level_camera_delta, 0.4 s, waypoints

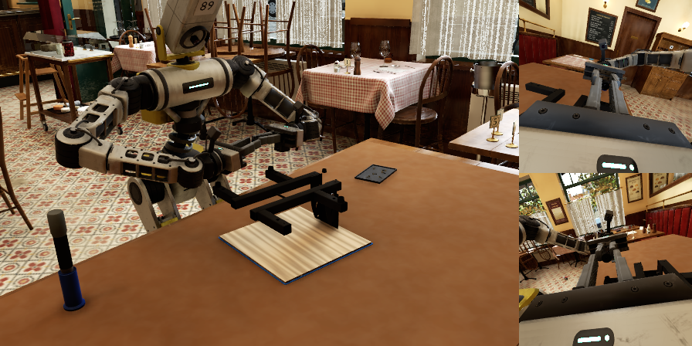R -40 421 1292, 71 -10 70, 71 0 -71, 30. L -20 419 1310, -71 -11 -70, -70 -1 71, 15. Base. Camera 690, -2 37 93, 100 4 0

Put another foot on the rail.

R483518529477492506500 L534506505520499485485 B500500500
